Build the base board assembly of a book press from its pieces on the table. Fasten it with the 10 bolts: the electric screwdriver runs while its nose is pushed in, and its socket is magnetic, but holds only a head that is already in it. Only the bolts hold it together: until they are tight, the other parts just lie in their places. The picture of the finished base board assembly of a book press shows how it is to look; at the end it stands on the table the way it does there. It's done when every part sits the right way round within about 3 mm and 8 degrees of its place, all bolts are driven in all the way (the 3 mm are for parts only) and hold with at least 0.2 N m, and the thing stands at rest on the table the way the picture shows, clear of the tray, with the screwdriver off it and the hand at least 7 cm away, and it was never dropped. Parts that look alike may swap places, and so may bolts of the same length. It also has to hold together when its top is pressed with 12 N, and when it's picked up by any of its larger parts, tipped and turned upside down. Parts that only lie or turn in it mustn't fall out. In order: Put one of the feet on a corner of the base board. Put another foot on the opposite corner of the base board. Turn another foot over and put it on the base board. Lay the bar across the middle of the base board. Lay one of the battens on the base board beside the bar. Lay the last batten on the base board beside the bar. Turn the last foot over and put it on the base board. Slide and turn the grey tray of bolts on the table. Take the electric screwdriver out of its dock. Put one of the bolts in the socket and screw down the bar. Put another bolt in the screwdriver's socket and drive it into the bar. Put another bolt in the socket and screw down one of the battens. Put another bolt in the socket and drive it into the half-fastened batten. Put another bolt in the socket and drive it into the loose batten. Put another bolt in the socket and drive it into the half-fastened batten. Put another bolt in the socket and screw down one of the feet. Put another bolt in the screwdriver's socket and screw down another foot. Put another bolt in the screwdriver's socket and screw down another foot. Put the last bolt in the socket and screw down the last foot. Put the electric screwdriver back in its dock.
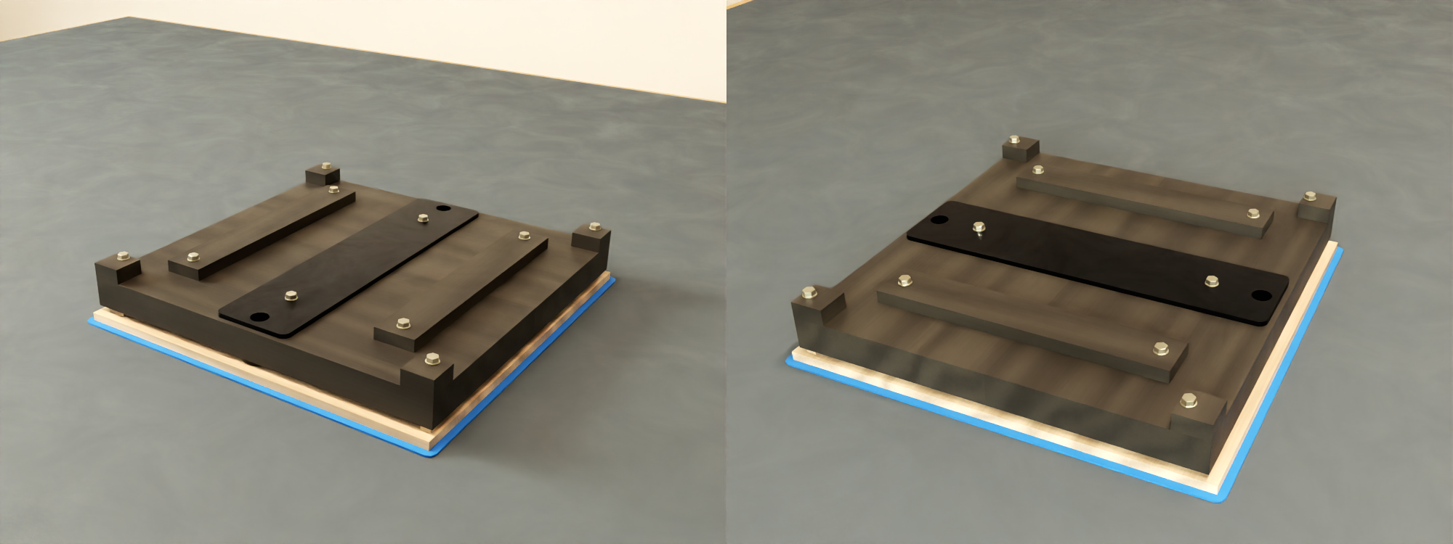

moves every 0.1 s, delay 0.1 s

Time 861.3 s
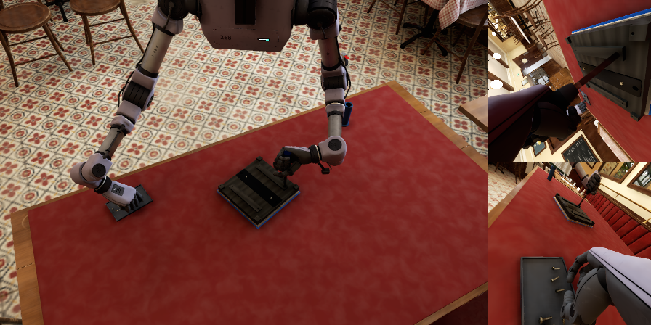C550 R393798445499600500599501490005t515532608i522561610m505543574r489540566l473538560e405721509 L525760451430516430567481428000t535437604i521462567m505463568r489467564l474470560e584730542

R501507501 Li500494490m501493487r500492489l498490488
R501503500 Li500494490m501493487r500492489
Li500494490m501493487r500492489l498490489
R500500500 Li500494490m501493487r500492489
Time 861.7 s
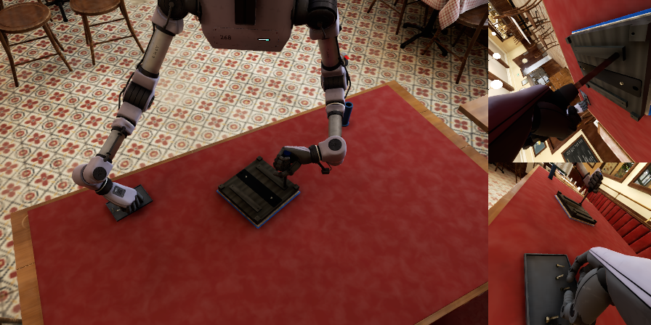C550 R393801445499600500599501490005t515532608i522561610m505543574r489540566l473538560e406721507 L525760451430515430567481428000t535437604i521462567m505463568r489467564l475470560e584730542

Li500494490m501493487r500492489
Li500494490m501493487r500492489l498490489
R500501501 Li500494490m501493487r500492489l498490489
R500502501 Li500494490m501493487r500492489l498490489
R501503500 Li500494490m501493487r500492489l498490489
R501503500 Li500494490m501493487r500492489l498490489
R500503501 Li500494490m501493487r500492489l498490489
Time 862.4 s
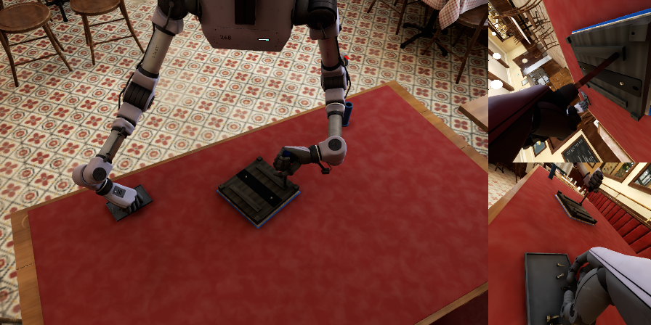C550 R393801445499600500599501490005t515532608i522561610m505543574r489540566l473538560e406721507 L525760451430515430567481428000t535437604i521462567m505463568r489467564l474470560e584730542

R500503501 Li500494490m501493487r500492489l498490489
R500503501 Li500494490m501493487r500492489l498490489
R500500501 Li500494490m501493487r500492489l498490489
Li500494490m501493487r500492489l498490489
